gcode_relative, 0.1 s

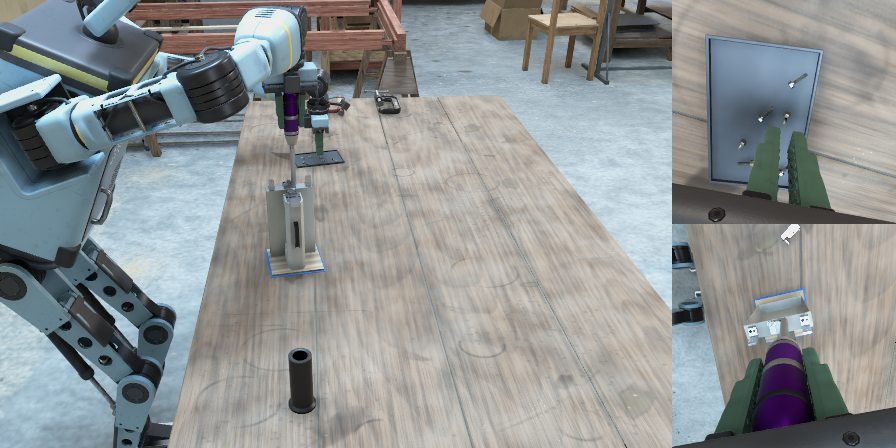R 485 -31 329, -1 1 -100, 99 17 0, 32. L 549 488 42, 0 0 -100, 9 -100 0, 9. Base. Camera 533 -1383 831, 3 87 -49, 100 -4 -1

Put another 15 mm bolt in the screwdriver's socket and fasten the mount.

T1 G91 G1 X0.0 Y0.0 Z5.5 A0.0 B0.0 C0.0 S0.3
T2 G91 G1 X0.0 Y0.0 Z0.0 A0.0 B0.0 C0.0 S9.5
